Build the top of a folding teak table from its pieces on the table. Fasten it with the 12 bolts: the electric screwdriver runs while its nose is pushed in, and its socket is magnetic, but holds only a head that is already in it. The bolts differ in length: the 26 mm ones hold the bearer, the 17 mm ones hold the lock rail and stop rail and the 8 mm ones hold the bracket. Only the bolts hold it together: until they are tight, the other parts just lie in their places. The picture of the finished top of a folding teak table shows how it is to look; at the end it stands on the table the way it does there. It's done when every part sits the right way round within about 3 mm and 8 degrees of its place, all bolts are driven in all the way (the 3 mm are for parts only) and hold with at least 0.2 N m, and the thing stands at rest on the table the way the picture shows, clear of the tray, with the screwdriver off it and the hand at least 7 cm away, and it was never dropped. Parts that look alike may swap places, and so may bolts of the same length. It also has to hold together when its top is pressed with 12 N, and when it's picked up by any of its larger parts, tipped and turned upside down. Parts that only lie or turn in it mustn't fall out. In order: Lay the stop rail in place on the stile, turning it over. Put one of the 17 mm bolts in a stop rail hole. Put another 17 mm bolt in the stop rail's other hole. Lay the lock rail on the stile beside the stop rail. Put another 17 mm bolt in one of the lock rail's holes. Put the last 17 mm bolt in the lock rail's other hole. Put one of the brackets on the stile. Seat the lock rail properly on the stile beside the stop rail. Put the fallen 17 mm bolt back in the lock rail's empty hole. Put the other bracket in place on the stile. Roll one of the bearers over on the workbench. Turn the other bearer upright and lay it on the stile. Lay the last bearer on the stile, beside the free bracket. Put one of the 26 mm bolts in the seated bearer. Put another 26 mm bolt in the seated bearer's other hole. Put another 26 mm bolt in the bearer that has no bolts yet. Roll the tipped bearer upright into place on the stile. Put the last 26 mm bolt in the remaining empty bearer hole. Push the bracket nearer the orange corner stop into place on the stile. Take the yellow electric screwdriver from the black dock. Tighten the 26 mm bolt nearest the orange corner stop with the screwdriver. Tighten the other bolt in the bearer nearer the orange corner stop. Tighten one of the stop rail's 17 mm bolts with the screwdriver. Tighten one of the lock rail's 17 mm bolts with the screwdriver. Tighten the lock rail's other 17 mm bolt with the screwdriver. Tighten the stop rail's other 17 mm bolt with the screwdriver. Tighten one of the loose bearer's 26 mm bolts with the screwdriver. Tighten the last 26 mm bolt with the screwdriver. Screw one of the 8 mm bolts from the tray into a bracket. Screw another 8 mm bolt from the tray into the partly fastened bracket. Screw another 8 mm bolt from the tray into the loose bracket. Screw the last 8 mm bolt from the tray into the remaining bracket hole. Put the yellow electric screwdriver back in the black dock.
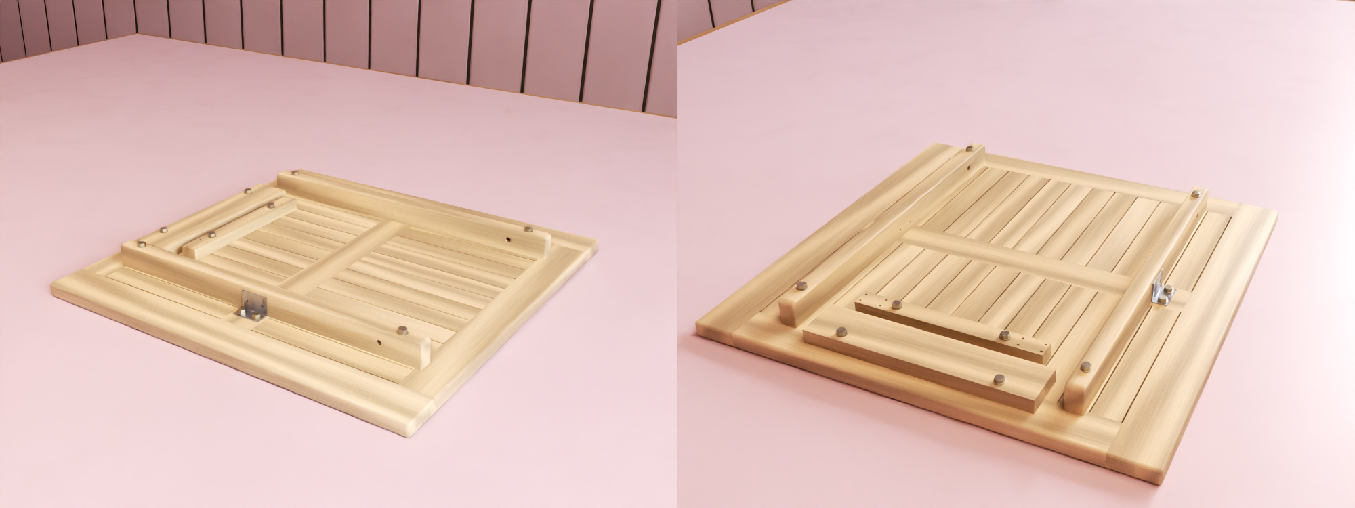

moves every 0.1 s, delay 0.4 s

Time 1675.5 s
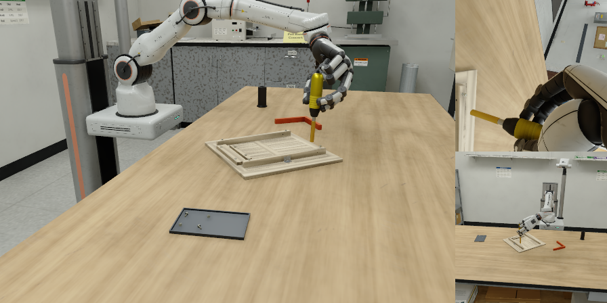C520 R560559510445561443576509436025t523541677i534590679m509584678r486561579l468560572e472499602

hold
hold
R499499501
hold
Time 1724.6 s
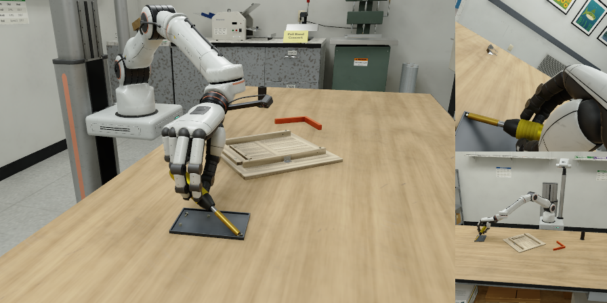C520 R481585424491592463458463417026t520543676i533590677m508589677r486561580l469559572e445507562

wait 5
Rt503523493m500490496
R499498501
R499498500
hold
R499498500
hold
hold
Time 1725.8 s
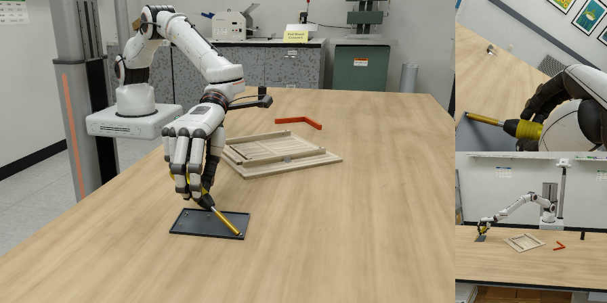C520 R481585424491592463458463417026t521543676i533590677m509589677r486561580l469559572e445507562

hold
hold
hold
hold
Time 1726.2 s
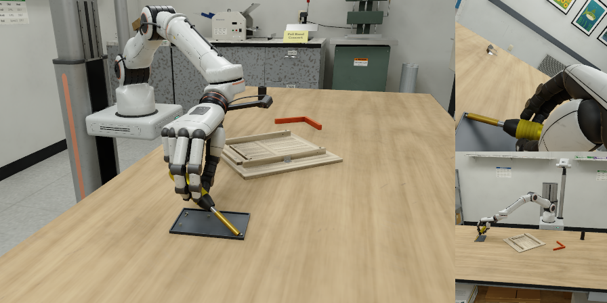C520 R481585424491592463458463417026t521543676i533590677m509589677r486561580l469559572e445508562

hold
hold
hold
hold
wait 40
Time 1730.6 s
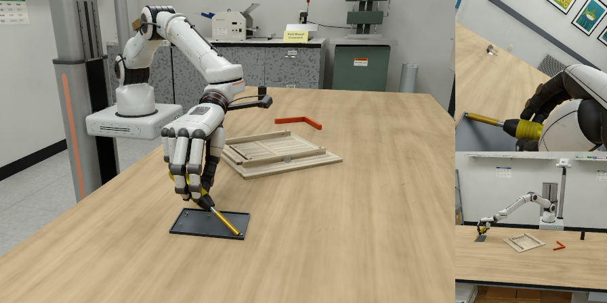C520 R481585424491592463458463417026t521543676i533590677m509589677r486561580l469559572e445508562

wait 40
R498497502
R497496504
R496495504
R497495504
R496494505
R495492505
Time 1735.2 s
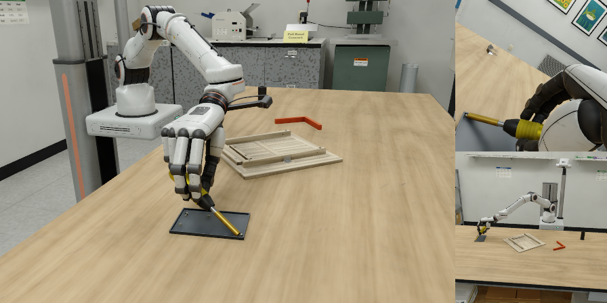C520 R481585424491592463458463417026t521543676i533590677m509589677r486561580l469559572e445507562

R494489505
R495487504
R496490502
R498495501
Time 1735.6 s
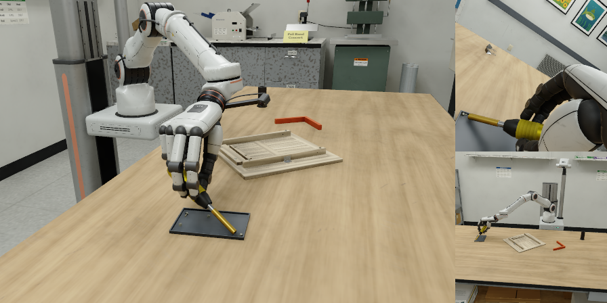C520 R479584425491592463458463417026t521543676i533590677m509589677r486561580l469559572e444505563

hold
hold
hold
hold
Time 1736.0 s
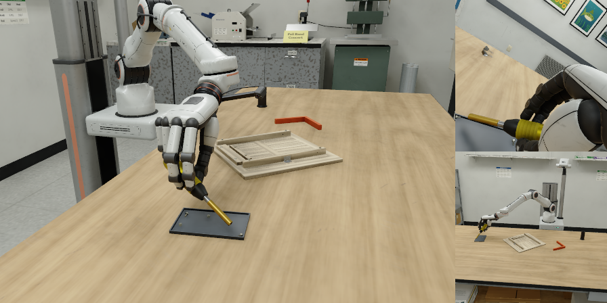C520 R477580426491592463458462417026t521543676i533590677m509589677r486561580l469559572e443501565

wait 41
R500491501
R499481501
R499474502
R499475502
R500483501
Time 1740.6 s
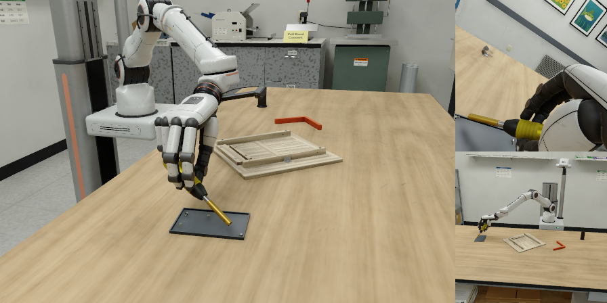C520 R477580426491592463458463417026t521543676i533590677m509589677r486561580l469559572e443502565

R500492501
hold
R499498501
hold
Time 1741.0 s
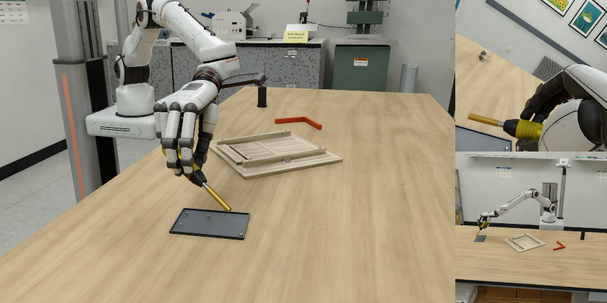C520 R477573426491592463458462417026t521543676i533590677m509589677r486561580l469559572e442499567

hold
hold
B500497500
B500491500
B500484500
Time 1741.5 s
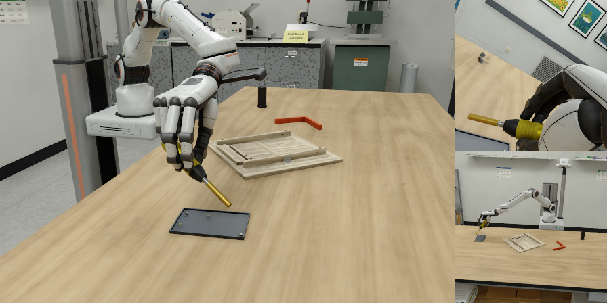C520 R477570426491592463458463417026t521543676i533590677m509589677r486561580l469559572e442499567

B500477500
B500470500
B500463500
B500456500
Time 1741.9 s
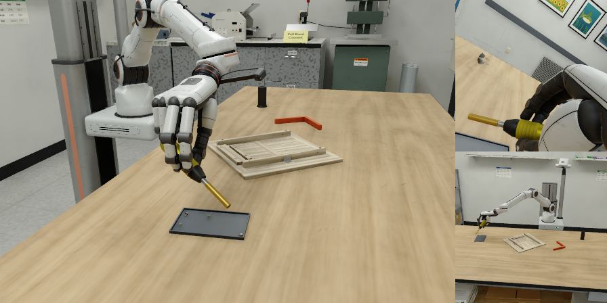C520 R477570424491592463458462417026t521543676i533590677m509589677r486561580l469559572e441499565

B500451500
B500445500
B500442500
B500437500
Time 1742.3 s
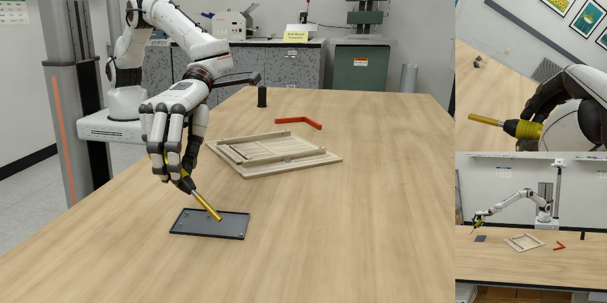C520 R472570410491592463458462417026t521543676i533590677m509589677r486561580l469559572e437499553

B500434500
B500432500
B500429500
B500429500
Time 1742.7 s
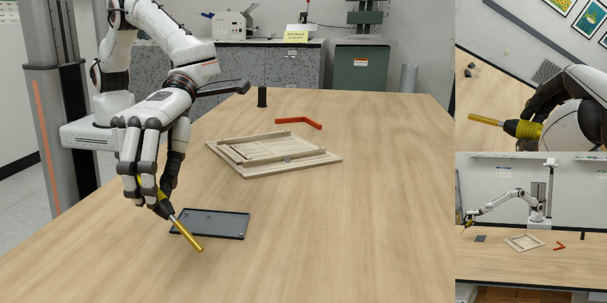C520 R466570390491592463458462417026t521543676i533590677m509589677r486561580l469559572e430499531

B500429500
B500429500
B500431500
B500434500
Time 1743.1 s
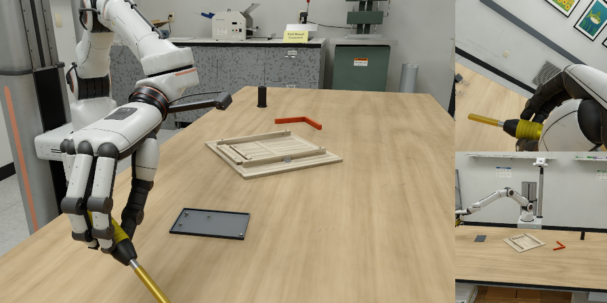C520 R457571361491592463458463417026t521543676i533590677m509589677r486561580l469559572e421499502

B500436500
B500439500
B500444500
R500497502 B500448500
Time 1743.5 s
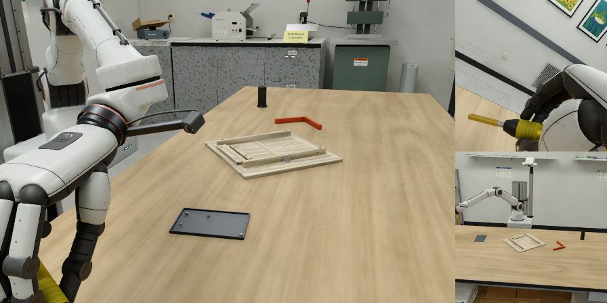C520 R447571328491592463458463417026t521543676i533590677m509589677r486561580l469559572e412499472

B500454500
B500461500
B500466500
B500473500
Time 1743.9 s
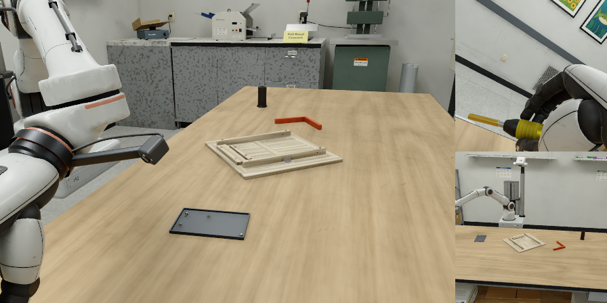C520 R439570304491592463458463417026t521543676i533590677m509589677r486561580l469559572e404499447

B500480500
B500488500
B499495500
hold
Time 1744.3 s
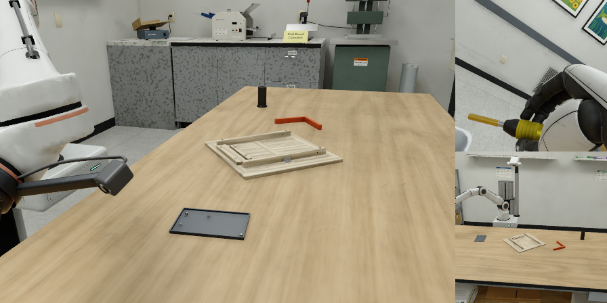C520 R434570287491592463458463417026t521543676i533590677m509589677r486561580l469559572e399499429

hold
hold
hold
hold
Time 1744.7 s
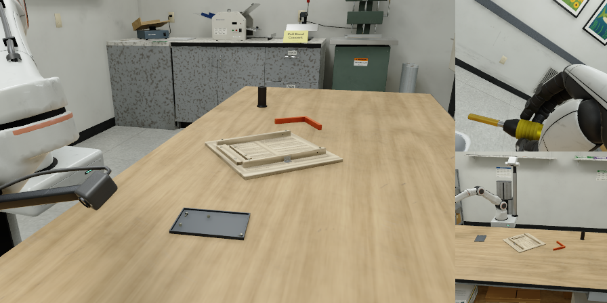C520 R432570283491592463458463417026t521543676i533590677m509589677r486561580l469559572e397499424

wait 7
R501498504
R504497509500499502500
R509496516501497504500
R514496524502496506500
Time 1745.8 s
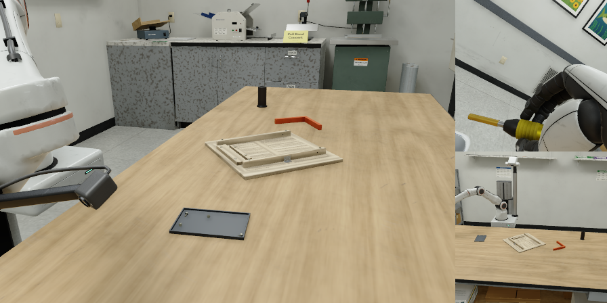C520 R432570283491592463458463417026t521543676i533590677m509589677r486561580l469559572e397499424

R518496531502495507500
R522496538503494509500
R524495541503493510500
R524495542503493510500
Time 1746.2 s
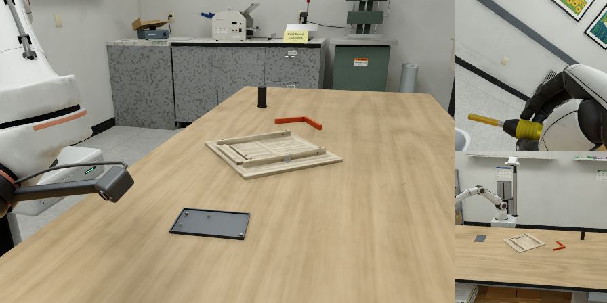C520 R435570288488592464462462416026t521543676i533590677m509589677r486561580l469559572e397497426

R524496541504493510500
R525497542504493510500
R525497543504493510500
R525497543504493510500
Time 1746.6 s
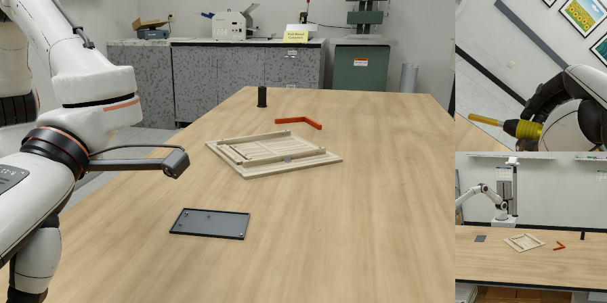C520 R445569304479591465476460411026t521543676i533590677m509589677r486561580l469559572e400491434

R524496543503493510500
R524498544504493510500
R523497543504493510500
R523497542504493510500
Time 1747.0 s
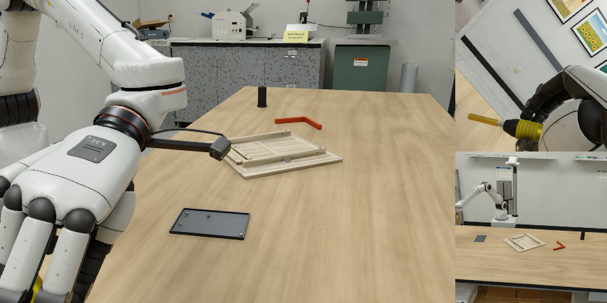C520 R454568320470589466490462408026t521543676i533590677m509589677r486561580l469559572e403486442

R523497542504493510500
R524497543504493510500
R524497543504493510500
R524497542503493510500
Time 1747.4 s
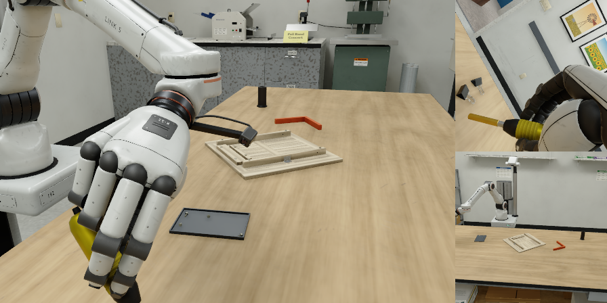C520 R466567341459585466508466406026t521543676i533590677m509589677r486561580l469559572e407484450

R524497542503493510500
R524498543504494510500
R524498542504494510500
R524498542504493510500
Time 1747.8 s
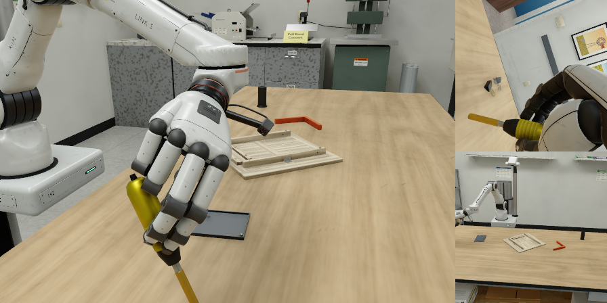C520 R476566359451579464523473407026t521543676i533590677m509589677r486561580l469559572e410483458

R524498542504493510500
R524497542504493510500
R523498541503493510500
R522499540503493509500
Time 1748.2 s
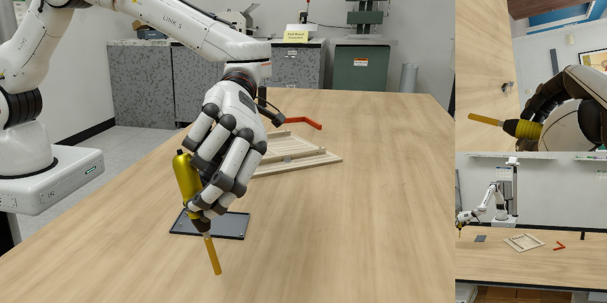C520 R486565377443573462536481409026t521543676i533590677m509589677r486561580l469559572e416485464

R519501535503494508500
R515502527503496507500
R509503517502497505500
R505503509
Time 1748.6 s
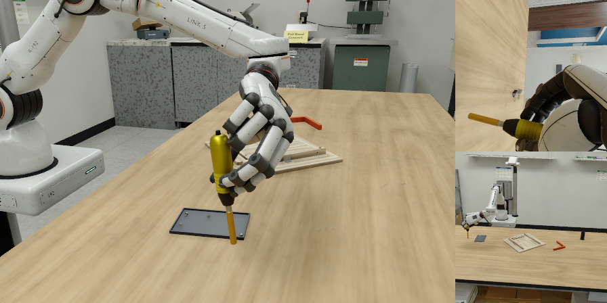C520 R497564395436565458548492413025t521543676i533591677m509589677r486561580l469559572e422488471

R501502503
R500500501
hold
Rt501523493
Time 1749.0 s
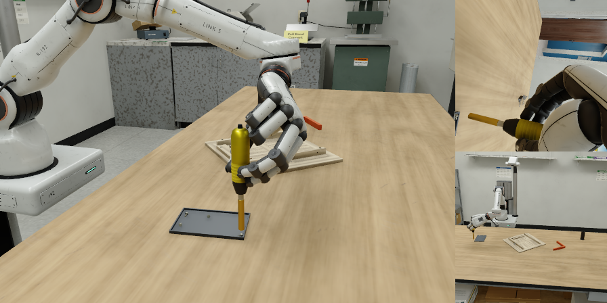C520 R503566406433560456554499416025t521543676i533591677m509589677r486561580l469559572e427493475

hold
hold
hold
hold
hold
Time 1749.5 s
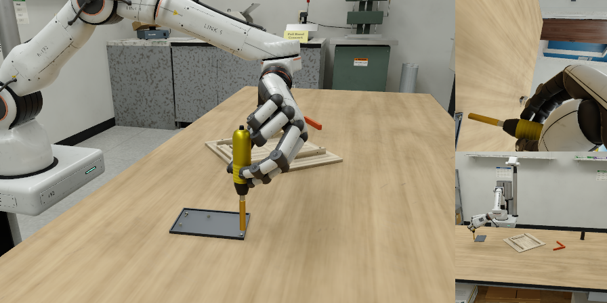C520 R503566406433560456554499416025t521543676i533591677m509589677r486561580l469559572e427493476

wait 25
Rt500523493
hold
hold
Rt501523493
hold
hold
hold
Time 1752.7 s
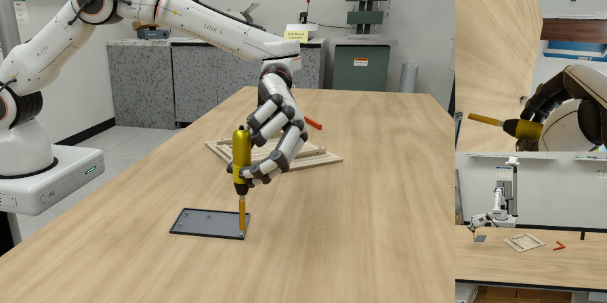C520 R503566406433561457554499416025t521543676i533591677m509589677r486561580l469559572e427493475

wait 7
R499501499t503523493
R501504499
R501506499
R500505499
R499503499
hold
hold
hold
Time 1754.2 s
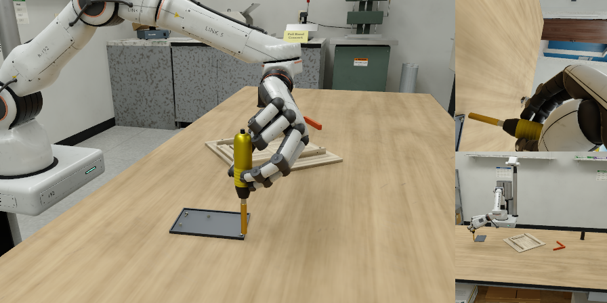C520 R504568406433561457554499416025t522543676i533591677m509589678r486561580l469559572e428494475

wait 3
R499500500
R499501500
R499501500
R499501500
R499501500
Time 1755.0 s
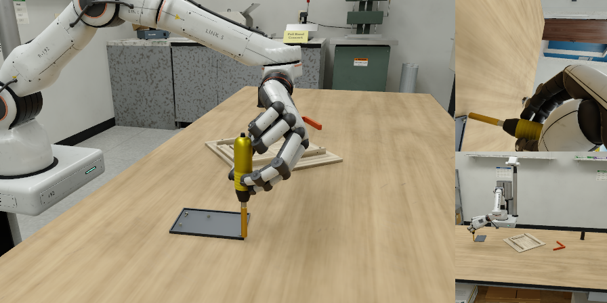C520 R504569406433560457554499416025t522543676i533591677m509589678r486561580l469559572e428495475

R499498500
hold
hold
hold
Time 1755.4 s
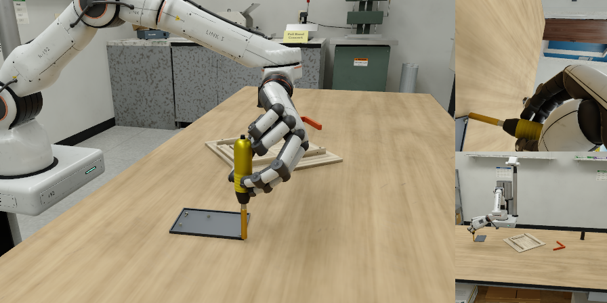C520 R504570406433560456554499416025t522543676i533591677m509589678r486561580l469559572e429495475

hold
hold
hold
R499499500
R499500500
R500501500
R499498500
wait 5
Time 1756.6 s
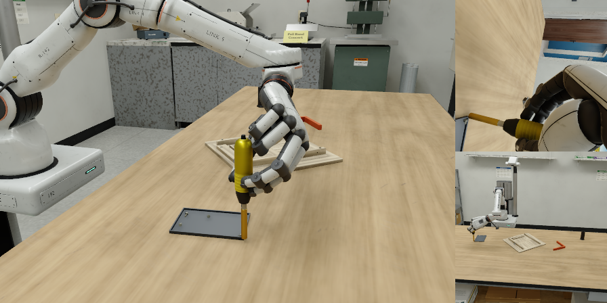C520 R504570406433560457554499416025t522543676i533591677m509589678r486561580l469559572e429495475

hold
R499499500
R500500500
R500501500
hold
R499498500
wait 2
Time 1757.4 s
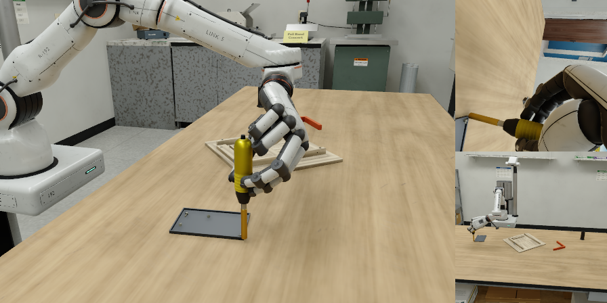C520 R504570406433561456554499416025t522543676i533591677m509589678r486561580l469559572e429495475

hold
hold
hold
hold
R499499500
R499500500
R499501500
R499499500
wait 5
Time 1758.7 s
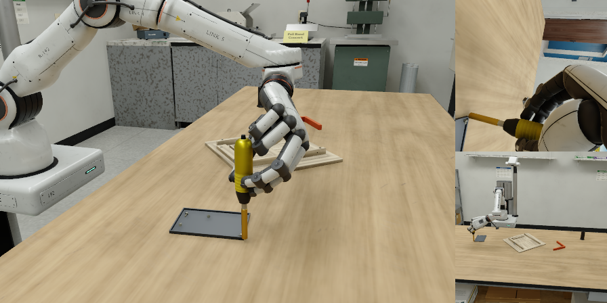C520 R504570406433560456554499416025t522543676i533591677m509589678r486561580l469559572e429495475

hold
R499498500
R498498501
R498497502
R498497503
R499498503
R499499503
R498499503
R498498504
R498498504
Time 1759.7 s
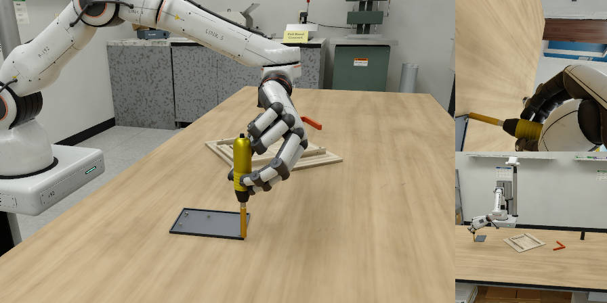C520 R503570407433561456554499416025t522543676i533591677m509589678r486561580l469559572e428495475

R498499503
R497499502
R497498503
R497498503
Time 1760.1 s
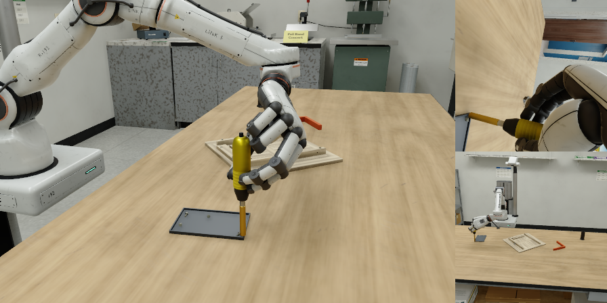C520 R503570408433561456554499416025t522543676i533591677m509589678r486561580l469559572e428494476

R497498502
R496498502
R496499502
R496499502
